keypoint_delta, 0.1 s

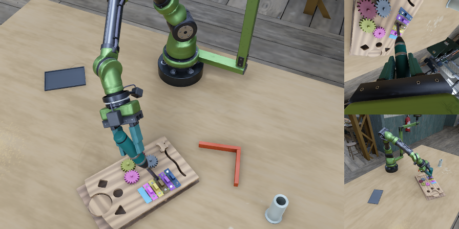R -105 816 544, 26 75 -61, 91 -41 -12, 37. Camera 993, 0 78 63, 100 0 0

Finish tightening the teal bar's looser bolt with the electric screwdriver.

R501499499531487497465517506
